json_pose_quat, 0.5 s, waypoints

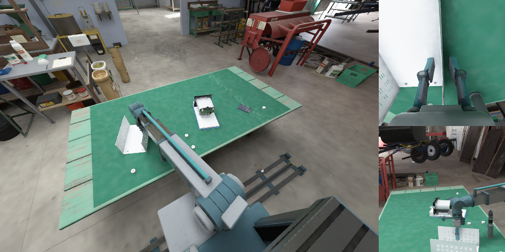R 685 144 61, 0 0 -100, -37 -93 0, 30. Base. Head -28 50. Camera 23 133 806, 57 -31 -76, -47 -88 0
{"arm": {"position": [0.685, 0.144, 0.061], "rotation": [0.000, 0.982, -0.190, -0.002], "gripper": 0.030}, "base": [0.000, 0.000, 0.000], "head": [-0.493, 0.865]}

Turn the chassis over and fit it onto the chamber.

{"arm": {"gripper": 0.000}}
